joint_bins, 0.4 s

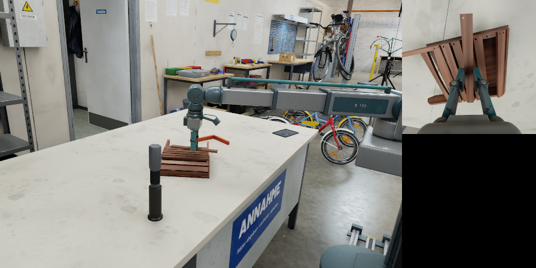R joints -34 91 187 187 -2 -91 12, 749 452 96, 1 -3 -100, -37 93 -4, 18. Torso joints 580. Base. Camera 84 1434 540, 51 -80 -31, -83 -55 4

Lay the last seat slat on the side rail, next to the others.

120 125 139 139 128 131 114 38 128 128 128 128
